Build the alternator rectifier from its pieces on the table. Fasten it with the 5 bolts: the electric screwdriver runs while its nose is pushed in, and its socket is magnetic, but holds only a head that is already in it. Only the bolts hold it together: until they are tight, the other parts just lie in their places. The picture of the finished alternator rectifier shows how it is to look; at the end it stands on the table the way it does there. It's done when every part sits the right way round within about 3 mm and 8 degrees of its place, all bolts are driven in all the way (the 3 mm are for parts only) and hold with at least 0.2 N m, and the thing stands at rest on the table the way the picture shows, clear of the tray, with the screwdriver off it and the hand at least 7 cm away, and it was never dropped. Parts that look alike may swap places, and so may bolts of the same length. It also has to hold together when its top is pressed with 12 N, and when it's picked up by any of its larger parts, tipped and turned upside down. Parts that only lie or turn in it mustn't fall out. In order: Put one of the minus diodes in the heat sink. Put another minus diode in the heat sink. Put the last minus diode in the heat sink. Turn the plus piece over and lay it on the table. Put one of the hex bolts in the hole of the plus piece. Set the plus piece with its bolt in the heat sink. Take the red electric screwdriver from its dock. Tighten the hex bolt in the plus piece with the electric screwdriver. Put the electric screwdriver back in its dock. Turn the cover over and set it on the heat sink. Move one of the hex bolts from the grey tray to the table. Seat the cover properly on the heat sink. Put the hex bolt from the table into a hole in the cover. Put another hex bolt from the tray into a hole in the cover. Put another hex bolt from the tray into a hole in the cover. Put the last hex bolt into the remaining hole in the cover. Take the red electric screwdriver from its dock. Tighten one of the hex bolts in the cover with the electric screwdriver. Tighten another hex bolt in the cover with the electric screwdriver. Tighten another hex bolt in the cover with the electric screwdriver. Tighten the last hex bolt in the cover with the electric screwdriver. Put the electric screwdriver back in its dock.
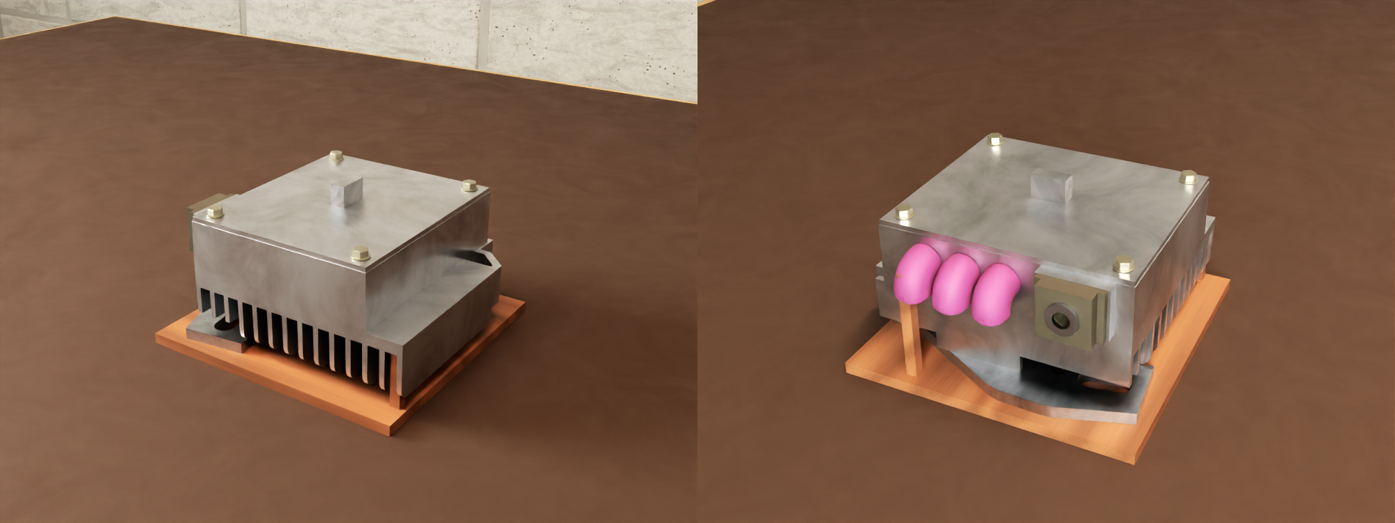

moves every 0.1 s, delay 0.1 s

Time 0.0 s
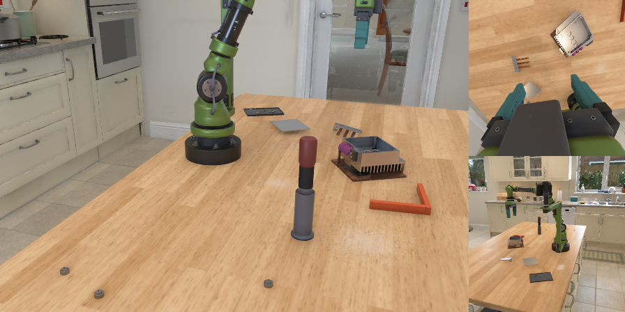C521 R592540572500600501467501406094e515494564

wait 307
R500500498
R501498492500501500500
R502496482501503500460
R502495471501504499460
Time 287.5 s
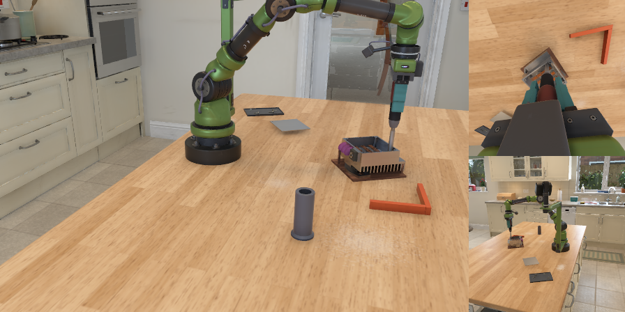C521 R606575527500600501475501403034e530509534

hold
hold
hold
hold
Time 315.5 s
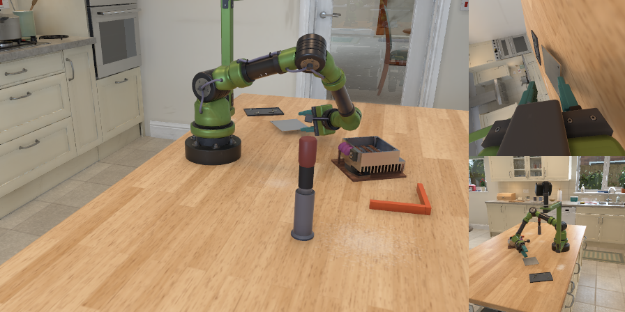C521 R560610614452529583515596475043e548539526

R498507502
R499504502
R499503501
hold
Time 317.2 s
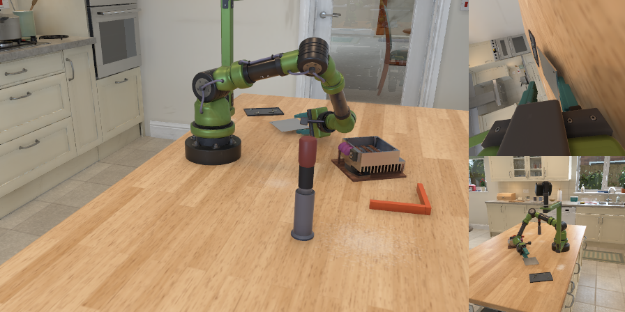C521 R557612618452529583515596475043e550541527

R497500505
R498500503
R499500502
hold
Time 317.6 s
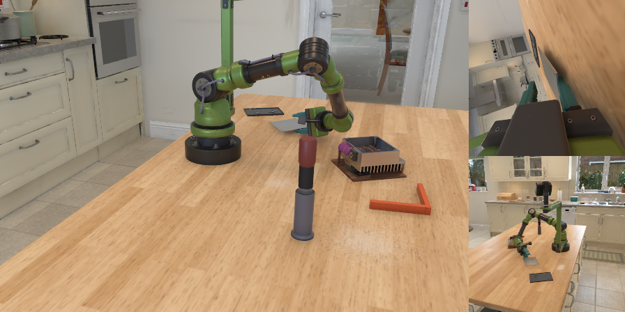C521 R556612620452529583515596475043e550541528

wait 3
R500500500500500500460
R500499500500500500460
R500498500500500500460
R500497500
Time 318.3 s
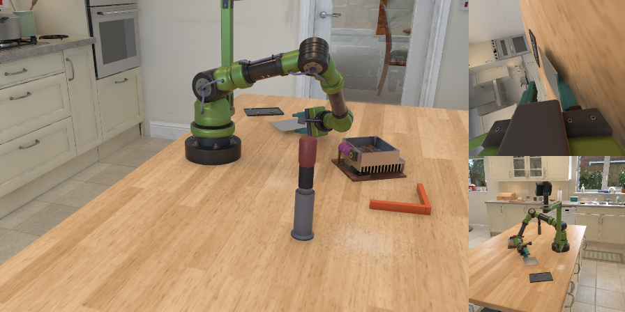C521 R556612620452529583515596475044e550541528

R500497500500500500460
hold
R500499500
hold
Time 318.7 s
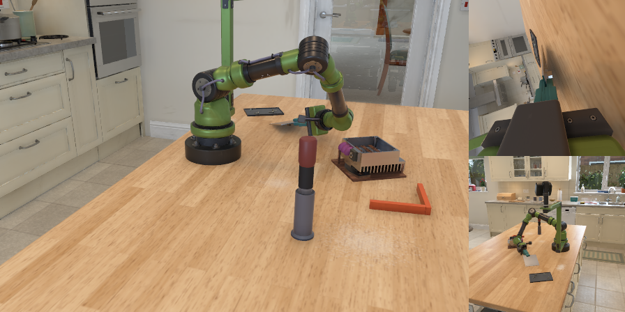C521 R556611620452529583515596475002e550540528

hold
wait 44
R500498500
R500494500
R500488500
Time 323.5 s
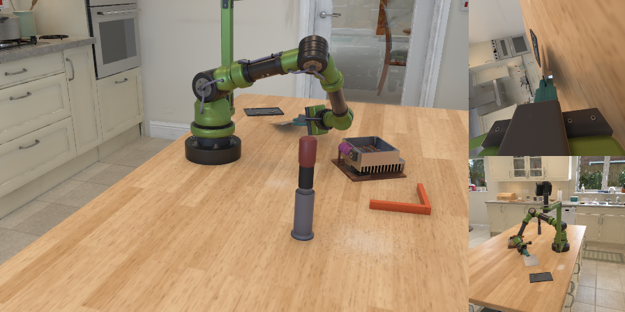C521 R556611620452529583515596475002e550540528

R499482500
R500476499
R501472499
R500470497498499500500
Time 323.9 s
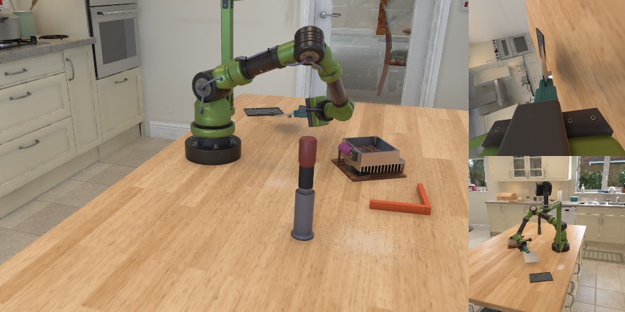C521 R556602620452529583515596475002e547534528

R498468493494497500500
R498468487490494498500
R498469481485492497500
R499470476480490496500
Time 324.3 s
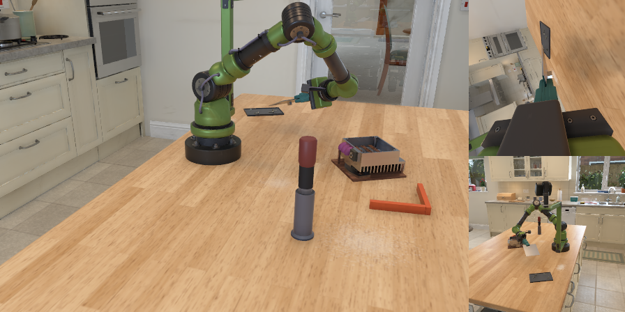C521 R555588616448540576518592465002e540521531

R500471473477489495500
R501473472477488494500
R502476472477488494500
R504478473476488494500
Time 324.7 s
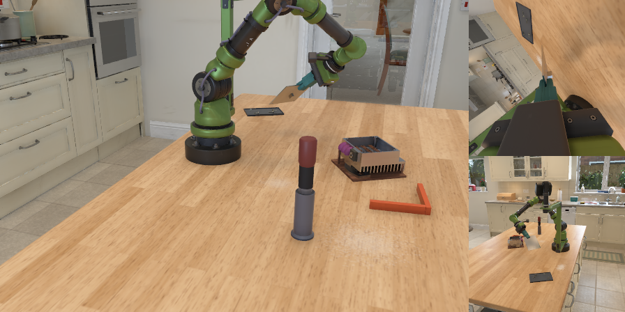C521 R555576604442565549533574441002e529506540

R506480474476488493500
R507483475477489493500
R507487475477490493500
R508491475476490492500
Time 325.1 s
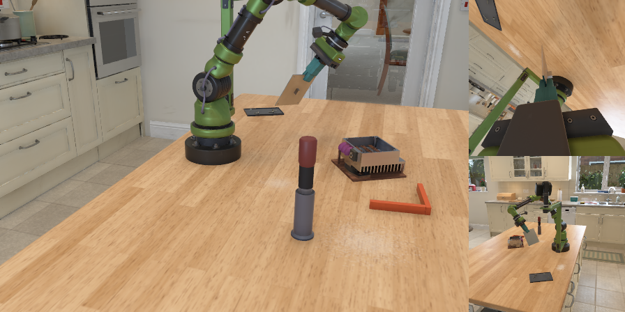C521 R557568593444582513550546426002e524500548

R510493475476490492500
R512494476475491492500
R512497477475492491500
R513500477475493490500
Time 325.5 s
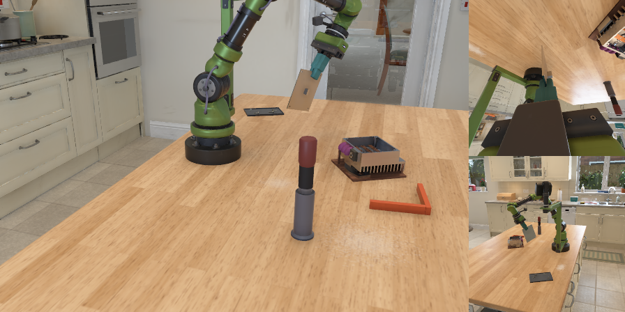C521 R560565584453586480562516423002e523498555

R514503478475494489500
R515505480475495488500
R515506480476496487500
R516508481477496486500
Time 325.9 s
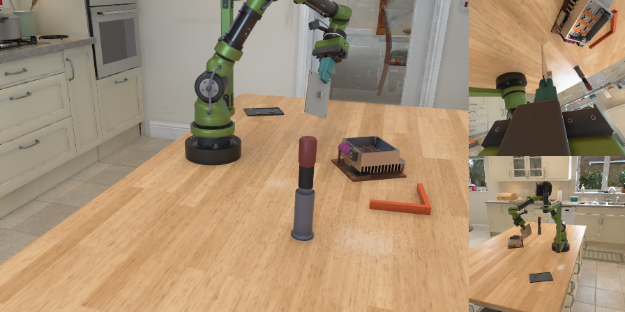C521 R566566574470578445568477431002e524499561

R516510482478497485500
R516512482478498484500e514509508
R517513483479498483500
R517514484480498481500
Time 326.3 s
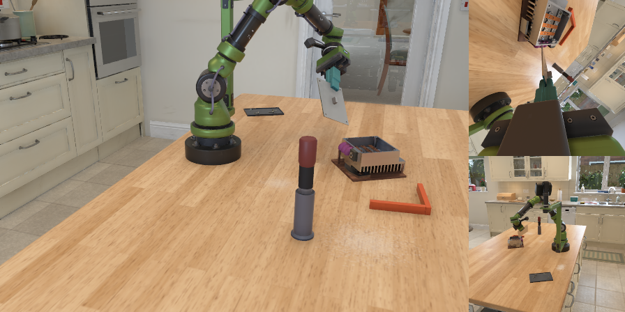C521 R574571565490556417560437450002e528501566

R517514485481497480500
R517516486482497479500
R518519486483497478500
R519521486484497478500e526527511
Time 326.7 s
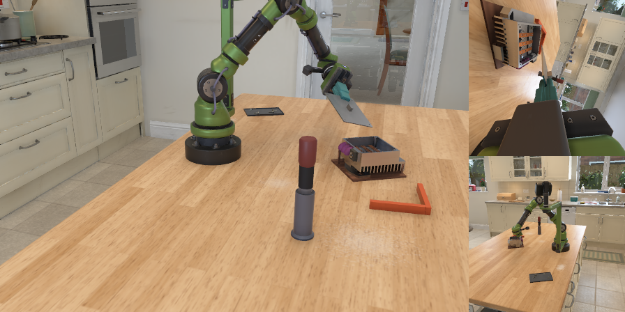C521 R581578558507530405538411475002e536508571

R519523487486497477500
R517524489488497479500
R513524491491497484500
R508522494494498489500e513524512
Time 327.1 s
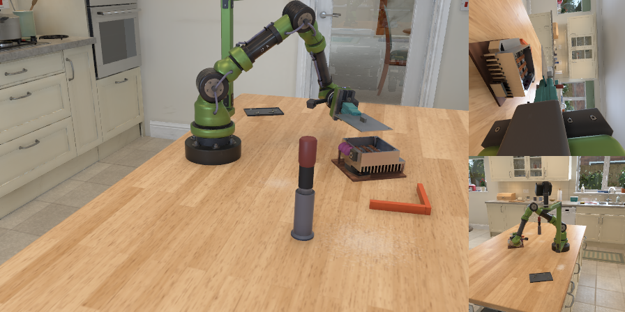C521 R589588553517506402508400496002e547520576

R504519497497499494500
R502516499499499498500
R500514500
R500511500
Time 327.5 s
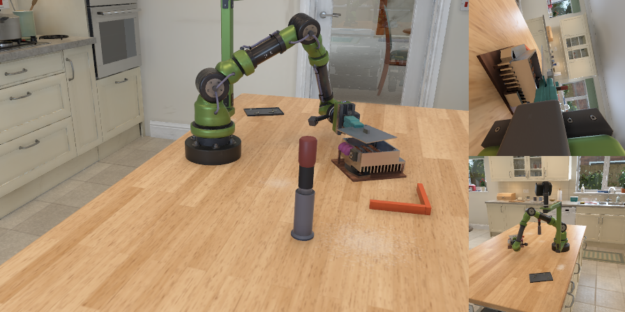C521 R591595551518500402500400500002e552529580

R500507500
R500504500
hold
hold
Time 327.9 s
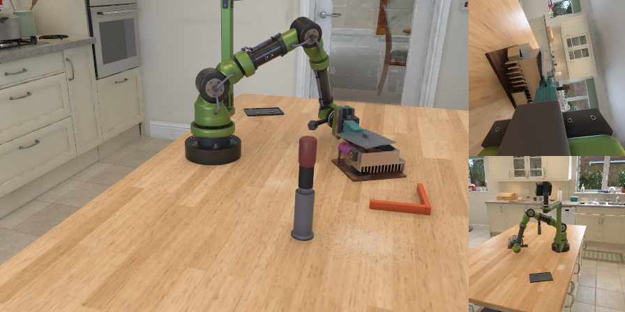C521 R591599551519500402500400500002e553532580

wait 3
R500501499
R500502499
R500503499
R500504500
R500505500
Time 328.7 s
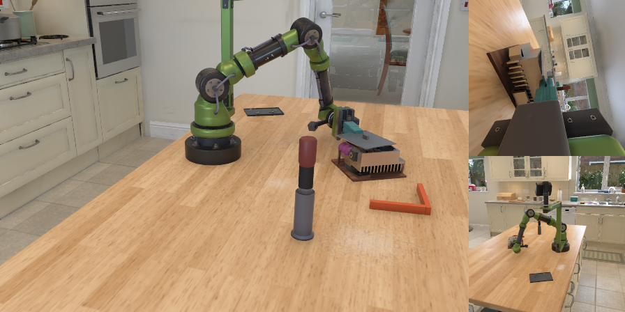C521 R591600551519500402500400500002e553532580

R500504500
hold
hold
R500501500
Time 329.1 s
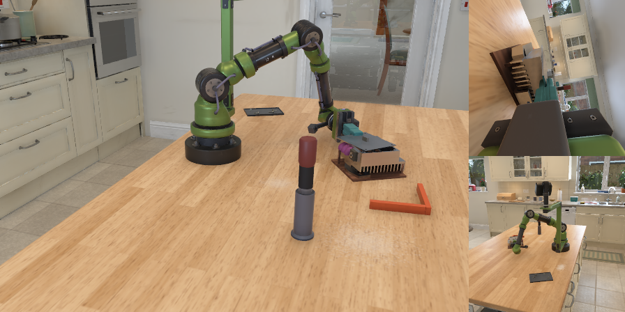C521 R591601551518500402500400500002e554534580

R500501500500500500500
hold
R500501500501500500514
R500501500501500500510
hold
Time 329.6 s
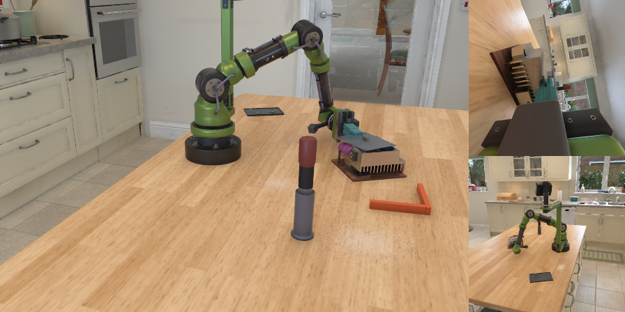C521 R591601551518500402500400500003e554534580

hold
hold
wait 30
R500500501
R500500503
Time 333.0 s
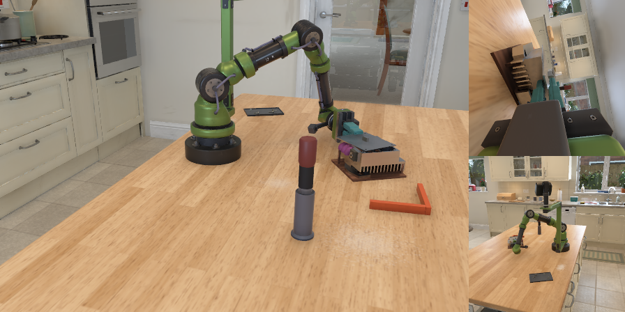C521 R591601551518500402500400500012e554534580

R499500507
R497500512
R496498515
R497495515
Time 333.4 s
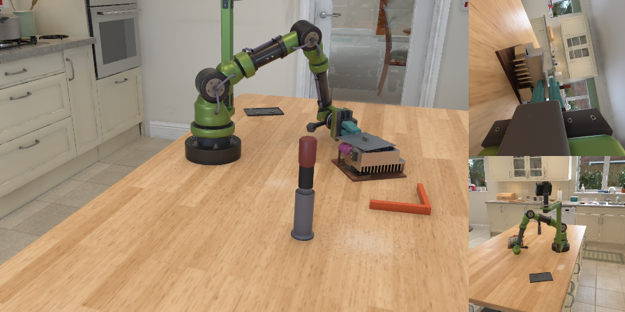C521 R590601555519500402500400500012e553534582

R498489513
R499482509500500500510
R498479504501502501500
R498480499503506502500
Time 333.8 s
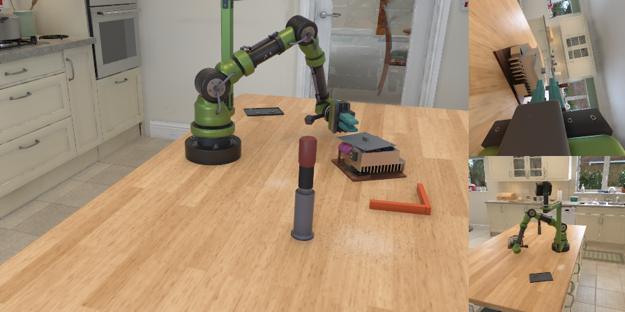C521 R589596560518500402500400499012e551531586

R498484495507511502500
R498489490511515502500
R498494487514518502500
R498497487516519501500
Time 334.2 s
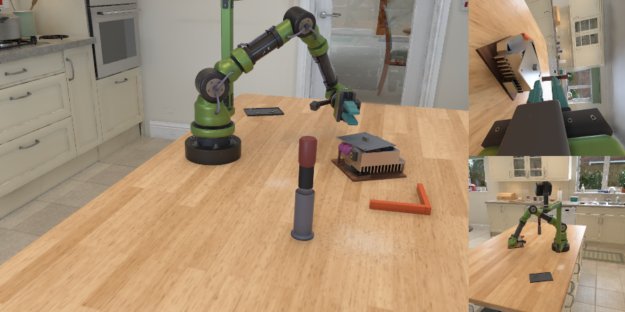C521 R588590557500513401502401487022e548524582

R498498487518520499500e503494470
R498499488520520497500
R499499488520519495500
R500499489520519493500
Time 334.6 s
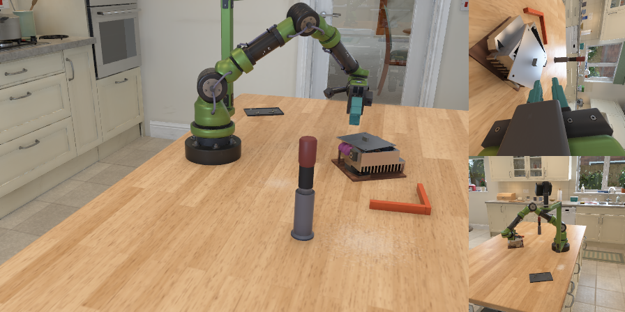C521 R587589552473541413491409460022e549522570

R501499490520518491500
R501498491520517490500
R502498492519516489500
R503498492517516487500e488494462
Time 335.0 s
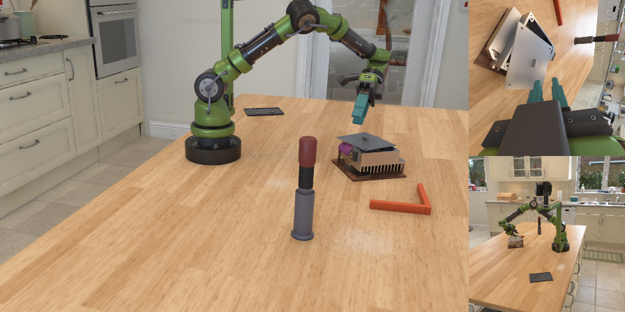C521 R588588548460568438466427441022e546518555

R503499493517516486500
R504498493517516485500
R505498493516516484500
R505497493515516482500
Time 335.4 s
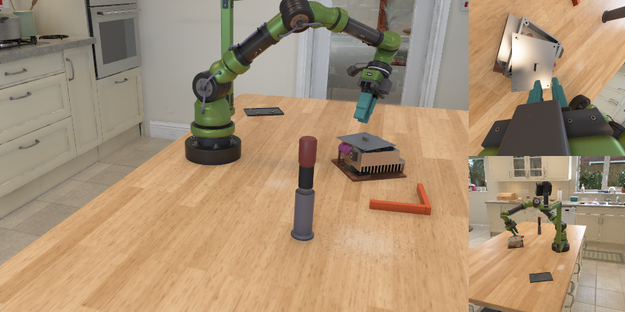C521 R589587545466588467438453437022e540516539

R505497493514516482500
R506497492513516481500e470496467
R506499493512514483500
R505504495509511486500
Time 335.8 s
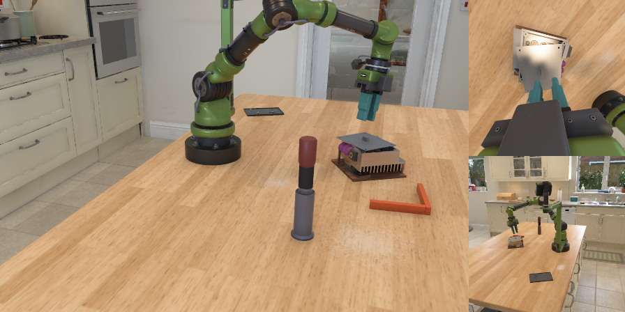C521 R592586541488599492416485449022e528513525

R503509497506507491500
R501514498503504495500
R501514498501502498500
R500511499
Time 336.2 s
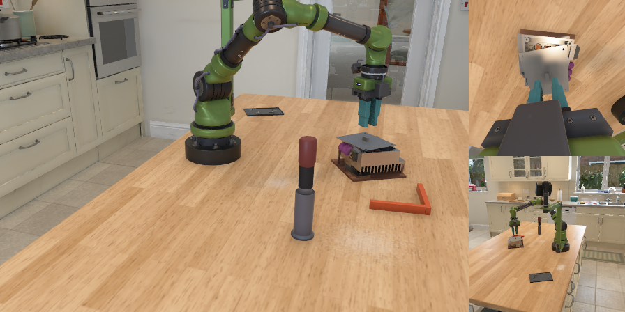C521 R593590540499600500410499456022e521514518

R500506499
hold
hold
hold
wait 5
